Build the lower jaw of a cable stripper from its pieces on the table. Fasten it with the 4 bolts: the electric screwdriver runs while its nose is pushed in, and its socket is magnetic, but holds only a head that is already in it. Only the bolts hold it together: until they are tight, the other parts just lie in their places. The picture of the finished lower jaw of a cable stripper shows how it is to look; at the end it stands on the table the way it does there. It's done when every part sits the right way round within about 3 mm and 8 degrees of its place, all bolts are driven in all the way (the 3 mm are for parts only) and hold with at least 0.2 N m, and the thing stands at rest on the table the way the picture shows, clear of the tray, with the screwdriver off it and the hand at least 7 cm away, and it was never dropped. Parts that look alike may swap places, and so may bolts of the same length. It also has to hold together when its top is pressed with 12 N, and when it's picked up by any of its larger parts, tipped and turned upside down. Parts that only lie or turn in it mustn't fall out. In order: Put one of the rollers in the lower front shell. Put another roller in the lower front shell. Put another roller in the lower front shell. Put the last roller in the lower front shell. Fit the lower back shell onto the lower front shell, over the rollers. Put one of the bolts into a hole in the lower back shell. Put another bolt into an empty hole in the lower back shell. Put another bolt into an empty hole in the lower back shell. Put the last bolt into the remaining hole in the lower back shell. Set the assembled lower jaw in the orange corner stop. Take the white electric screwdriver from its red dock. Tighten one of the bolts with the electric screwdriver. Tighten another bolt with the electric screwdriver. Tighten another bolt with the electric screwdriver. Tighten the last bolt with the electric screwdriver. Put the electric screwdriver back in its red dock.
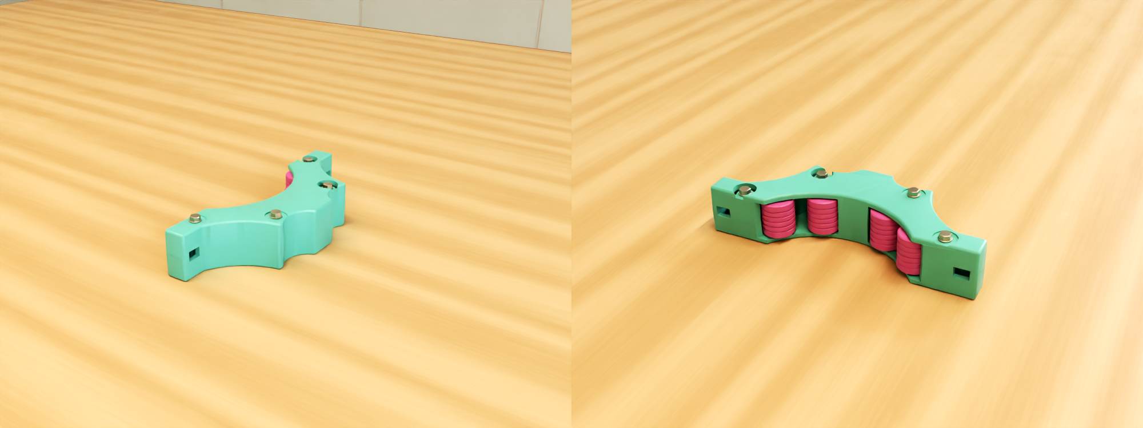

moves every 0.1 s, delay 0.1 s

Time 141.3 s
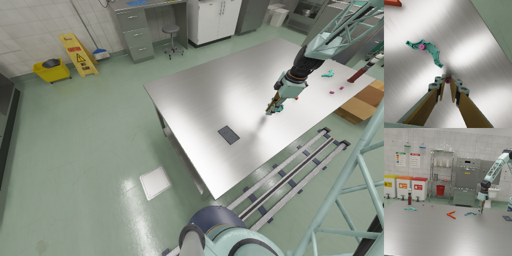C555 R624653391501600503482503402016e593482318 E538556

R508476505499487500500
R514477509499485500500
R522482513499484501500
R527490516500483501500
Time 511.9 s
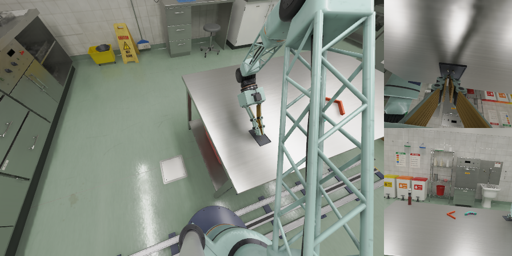C555 R597656352525557422595501531006e566512350 E538556

hold
R500501500
R500503500
R500505500
R500504500
R500503500
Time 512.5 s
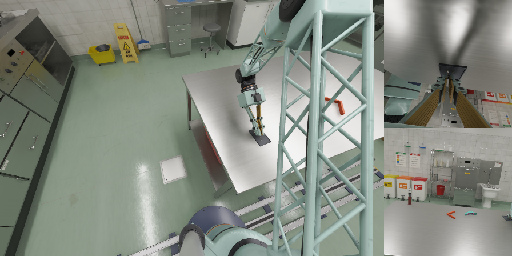C555 R597657352524557422595501531006e566513350 E538556

R500503500
R500504500
R500503500
R500503500
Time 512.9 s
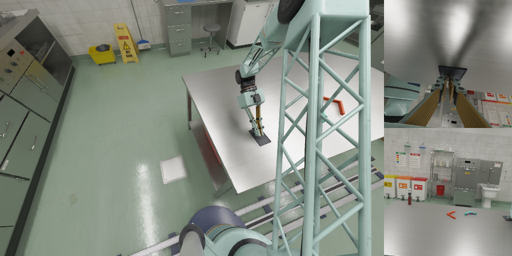C555 R597658352524557422595501531006e566514351 E538556

R500500500
hold
hold
hold
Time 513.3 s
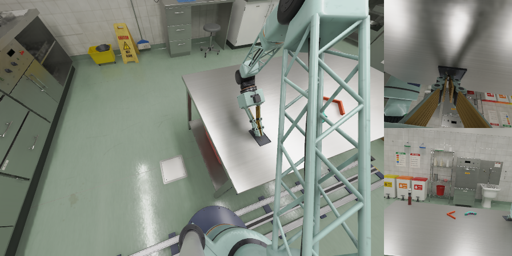C555 R597658352524557422595501531006e566514351 E538556

hold
hold
R500500500500500500507
hold
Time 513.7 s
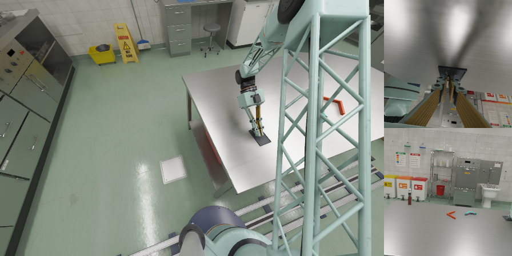C555 R597658352524557422595501531006e566514351 E538556

hold
hold
hold
hold
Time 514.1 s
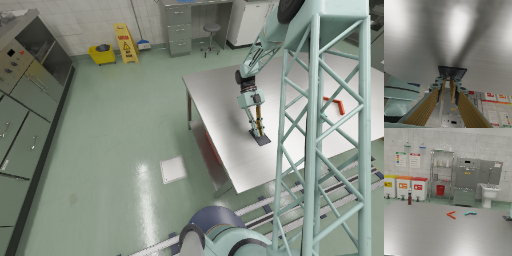C555 R597658352524557422595501531013e566514351 E538556

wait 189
R499499500
R500493500
R500488500500499500500
R499486502500495500500
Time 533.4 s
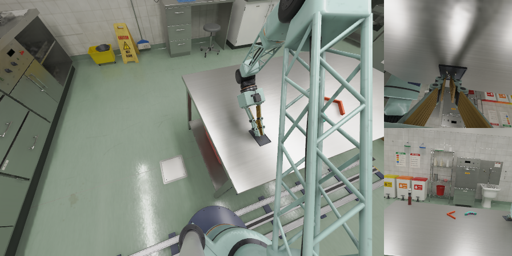C555 R597656352525557422595501531013e566513350 E538556

R497487504500492500500
R494486506500489500500
R493487508499488500500
R493492508499489499500
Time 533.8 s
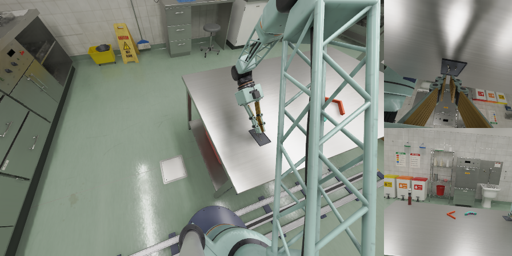C555 R595650354534558426590502543013e560507347 E538556

R495497507500491499500
R497503504500495500500
R499508501
R501507500
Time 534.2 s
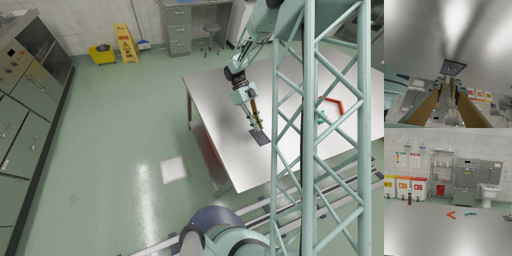C555 R593650357542557430585501552013e554505347 E538556

R500502500
hold
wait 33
R500501500
R499504500
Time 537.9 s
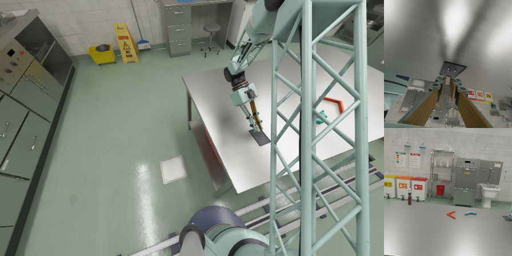C555 R593651357542557429585501552013e554507347 E538556

R498507501
R498511501
R499512500
R500510500
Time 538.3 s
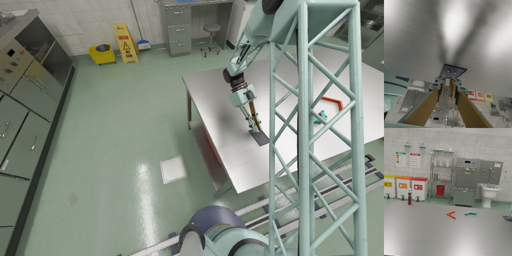C555 R593654357542557429585501552013e553509349 E538556

R500507500
R500505500
R500503500
R500502500
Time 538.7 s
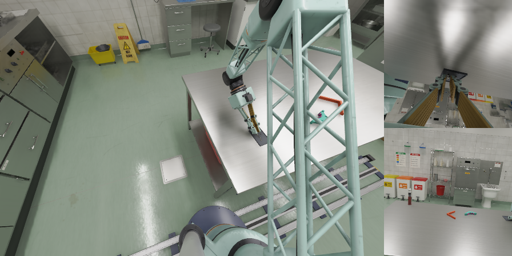C555 R593658357542557429585502552013e553512350 E538556

hold
R500502500
R500502501
hold
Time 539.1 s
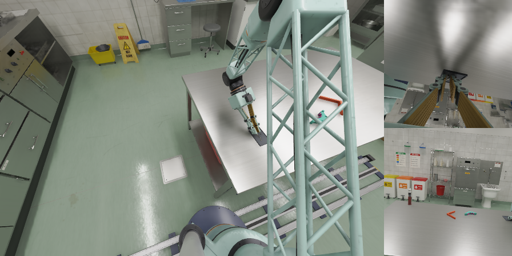C555 R593658357542557429585501552013e553512351 E538556

hold
R500501500
hold
hold
hold
R500502500
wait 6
R500501499
R501499498
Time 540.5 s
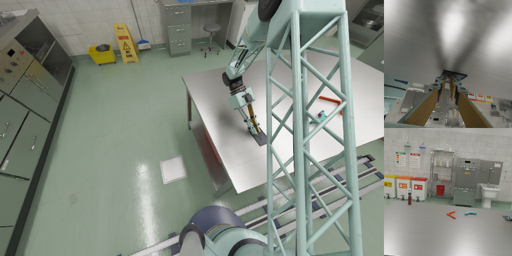C555 R593659357542557429585501552013e553512351 E538556

R501500498
hold
R500502501
R500501501500500500493
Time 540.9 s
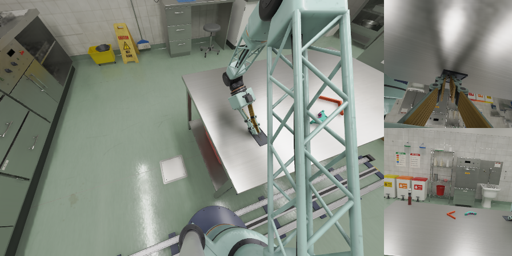C555 R593659357542557429585501552013e554512351 E538556

R500501500500500500493
R500501500500500500493
hold
hold
hold
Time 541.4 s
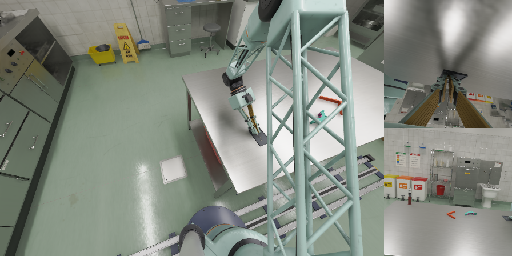C555 R593659357542557429585502552006e554512351 E538556

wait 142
R500499500
R500493500501500500500
R501485500502501501500
R504477500505502503500
R510473501509503505500
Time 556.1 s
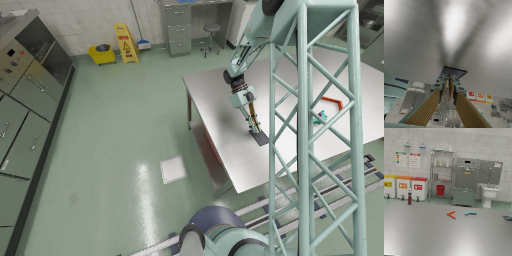C555 R593654357541559430586501551006e554509349 E538556

R522472501512504507500
R534475502513505509500
R544480502514506509500
R549485503516506509500
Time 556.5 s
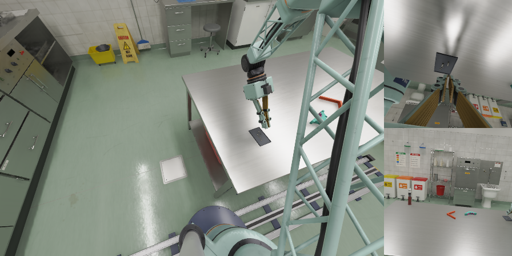C555 R604643357530574440588502547006e564492335 E538556

R551490504517505508500
R551492503517505507500
R552495503517505507500
R553497503517504507500
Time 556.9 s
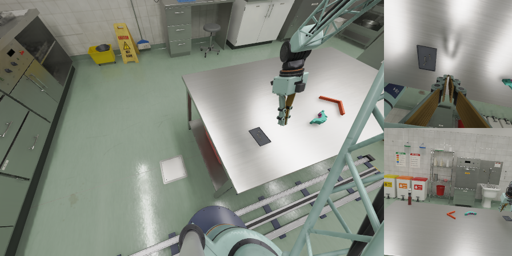C555 R626639359515589457592503539006e583480319 E538556

R552498503517504506500
R552499503518505505500
R552498503518505505500
R553498504519505505500
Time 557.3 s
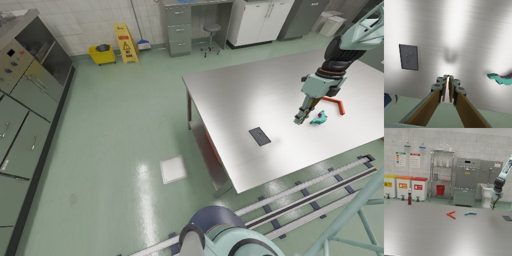C555 R649638360503598479594504533006e600474306 E538556

R553498504519505505500
R553499503519506504500
R553501504519506504500
R553502504518505503500
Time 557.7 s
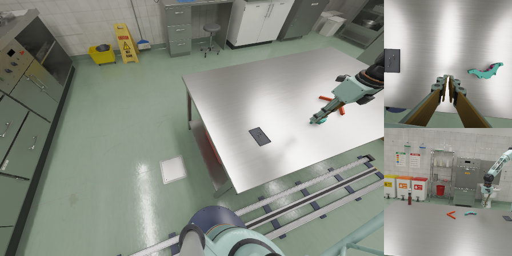C555 R672637362495600505597504526006e616473293 E538556

R553505504519505503500
R549506504519506503500
R545510504517506502500
R538513505515505502500
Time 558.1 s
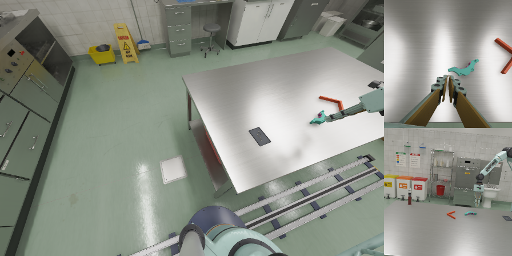C555 R692638363491596527598504520006e632478284 E538556

R527516503513504501500
R516518501510503500500
R505516501507502500500
R500513501505501500500
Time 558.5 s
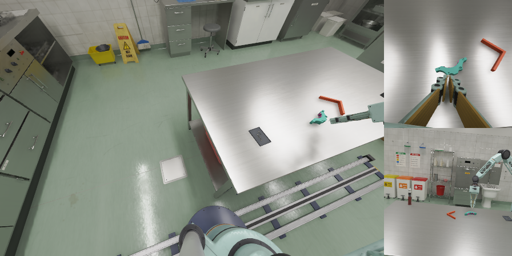C555 R705645364490589544599504515006e644484280 E538556

R499507501
hold
hold
hold
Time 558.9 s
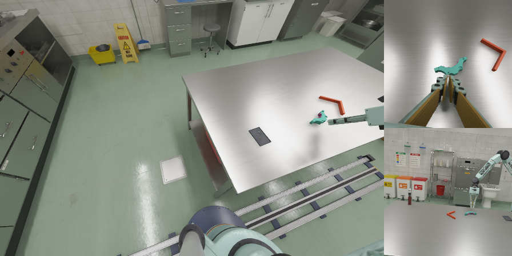C555 R705648364490588547599503514006e646486279 E538556

hold
hold
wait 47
R499501502500500498500
R498502505500500497500
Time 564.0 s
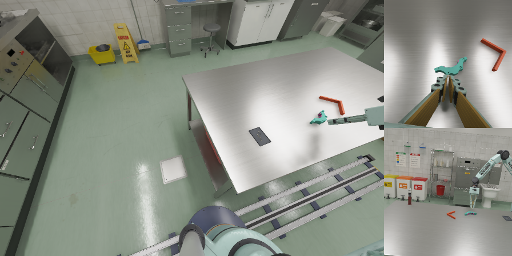C555 R704648364490588547599503514006e646486279 E538556

R498501507500500495500
R498501508500500492500
R497502508501500491500
R498503507501501491500
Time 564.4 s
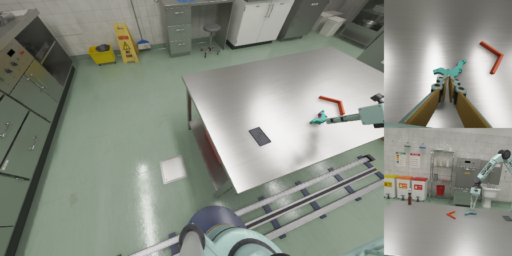C555 R704648367498588547599494515006e643485281 E538556

R499504504500501493500
R498504503500500496500
R499504502
hold
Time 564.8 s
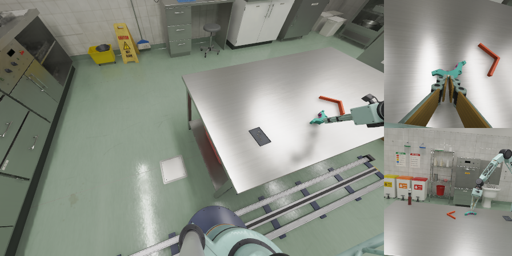C555 R703650369505588548598486514006e640483283 E538556

hold
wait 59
R500501500
hold
hold
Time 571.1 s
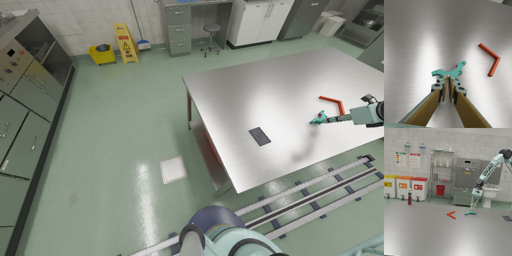C555 R703650369505588548598486514006e640484284 E538556

R500501500
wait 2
R500500500
R501501500
hold
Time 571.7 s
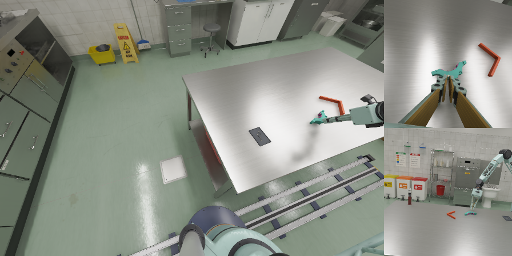C555 R703651369505588548598486514006e640484284 E538556

R500501500
hold
hold
R500501500
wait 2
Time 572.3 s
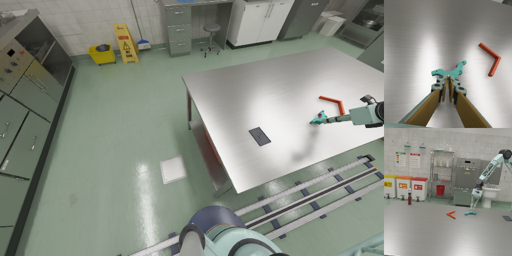C555 R703651369505588548598486514006e640484284 E538556

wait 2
R500501500
hold
R500501500
hold
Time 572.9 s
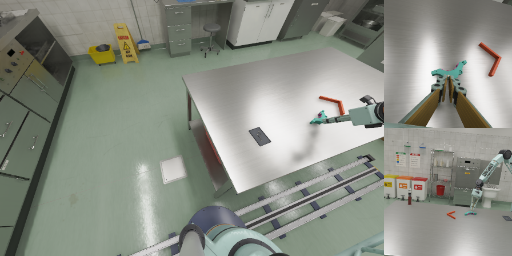C555 R703652369505588548598486514006e641484284 E538556

R500501500
R500502500
R500502500
R500502500
R500502500
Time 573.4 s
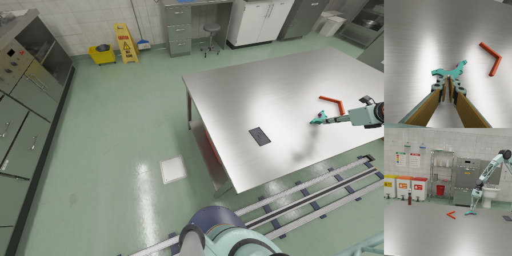C555 R703652369505588548598486514006e641485285 E538556

hold
hold
hold
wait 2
R500500500500500500507
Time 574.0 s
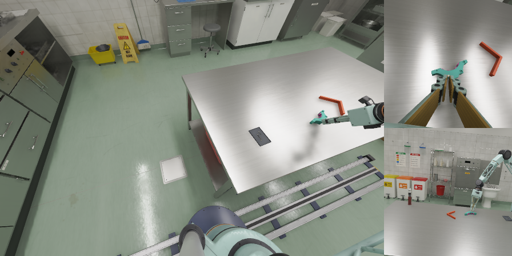C555 R703653369505588548598486514006e641485285 E538556

hold
hold
hold
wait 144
R500494500
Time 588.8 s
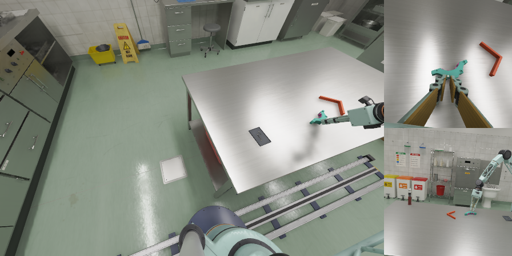C555 R703653369505588548598486514013e641485285 E538556

R500487500
R500482500499500500500
R499483500497500500500
R496484499495500500500
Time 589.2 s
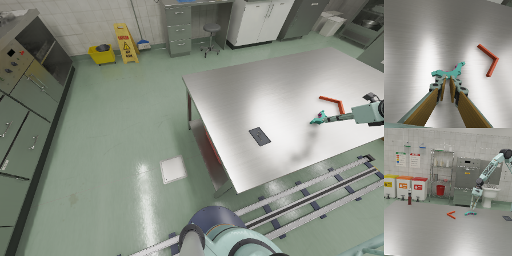C555 R703648369505588547598486514013e639482283 E538556

R492485497493500500500
R486487496492500499500
R481488494491500499500
R477489492489500499500
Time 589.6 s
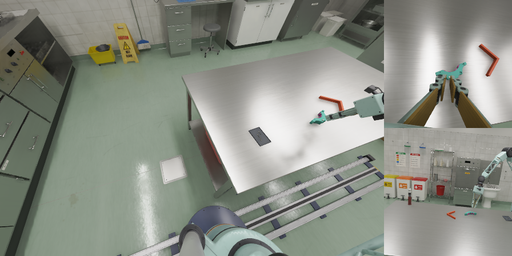C555 R698641368506592539598487516013e632477283 E538556

R474492491488500500500
R469493490487500500500
R465494488485500500500
R460495487483499499500
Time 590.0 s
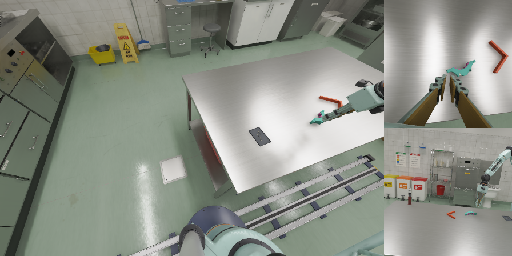C555 R687637364507597524598489517013e622472285 E538556

R457496485481499499500
R455497485481500499500
R454498485480500498500
R453498484479499498500
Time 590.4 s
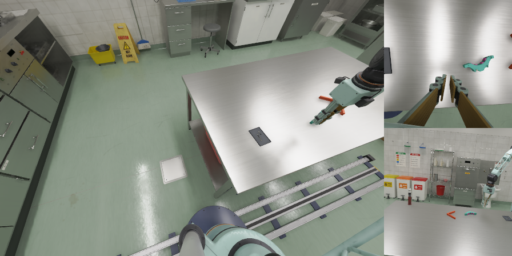C555 R668636357509600500598491520013e610468290 E538556

R452499485479499499500
R452500484480499499500
R451500484480499499500
R451500484480499499500
